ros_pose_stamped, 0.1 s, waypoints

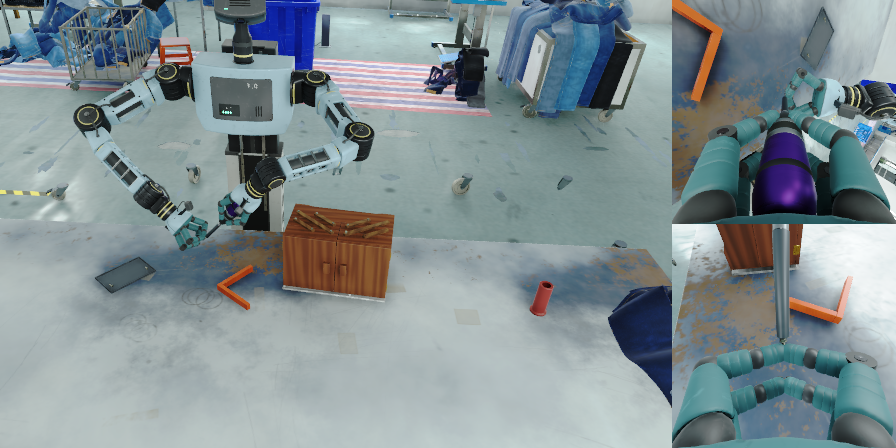R 433 -87 833, 20 74 -64, 97 -26 0, 0, tips 19 -4 108, 19 4 108, -19 5 107, -19 -5 107. L 451 -2 953, -18 -61 -77, -14 -76 63, 8, tips 19 12 130, 19 -12 130, -19 -6 128, -19 4 129. Base. Camera 1777 289 1832, -83 2 -56, -1 100 5
right_pose: {position: {x: 0.4326, y: -0.0870, z: 0.8330}, orientation: {x: -0.719, y: -0.550, z: -0.337, w: 0.259}}
right_gripper: {position: 0.0000}
right_thumb: {thumb_x: 0.0186, thumb_y: -0.0044, thumb_z: 0.1079}
right_index: {index_x: 0.0186, index_y: 0.0044, index_z: 0.1078}
right_middle: {middle_x: -0.0186, middle_y: 0.0055, middle_z: 0.1074}
right_ring: {ring_x: -0.0186, ring_y: -0.0050, ring_z: 0.1075}
left_pose: {position: {x: 0.4511, y: -0.0017, z: 0.9530}, orientation: {x: 0.937, y: -0.094, z: -0.063, w: 0.330}}
left_gripper: {position: 0.0079}
left_thumb: {thumb_x: 0.0186, thumb_y: 0.0120, thumb_z: 0.1295}
left_index: {index_x: 0.0186, index_y: -0.0121, index_z: 0.1300}
left_middle: {middle_x: -0.0186, middle_y: -0.0056, middle_z: 0.1285}
left_ring: {ring_x: -0.0186, ring_y: 0.0044, ring_z: 0.1289}
base: {forward: 0.0000, left: 0.0000, turn_left: 0.000}

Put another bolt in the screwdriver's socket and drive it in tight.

right_pose: {position: {x: 0.4326, y: -0.0850, z: 0.8350}, orientation: {x: -0.719, y: -0.550, z: -0.338, w: 0.260}}
right_thumb: {thumb_x: 0.0186, thumb_y: 0.0016, thumb_z: 0.1049}
right_index: {index_x: 0.0186, index_y: -0.0046, index_z: 0.1008}
right_middle: {middle_x: -0.0186, middle_y: -0.0035, middle_z: 0.1014}
right_ring: {ring_x: -0.0186, ring_y: 0.0030, ring_z: 0.1015}
left_pose: {position: {x: 0.4511, y: -0.0018, z: 0.9530}, orientation: {x: 0.937, y: -0.090, z: -0.063, w: 0.331}}
left_gripper: {position: 0.0000}
left_thumb: {thumb_x: 0.0165, thumb_y: -0.0130, thumb_z: 0.1135}
left_index: {index_x: 0.0256, index_y: 0.0279, index_z: 0.0960}
left_middle: {middle_x: -0.0186, middle_y: 0.0241, middle_z: 0.1047}
left_ring: {ring_x: -0.0156, ring_y: -0.0210, ring_z: 0.1117}
base: {forward: 0.0000, left: -0.0007, turn_left: 0.000}
